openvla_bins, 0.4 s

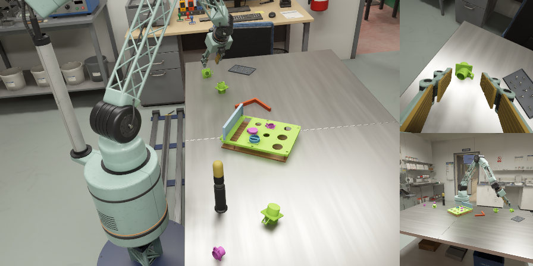R 65 -415 2035, -17 35 92, 91 -30 28, 70. Base. Camera 1708, -9 -82 -57

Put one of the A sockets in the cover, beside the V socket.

126 142 145 128 128 128 101 128 128 128
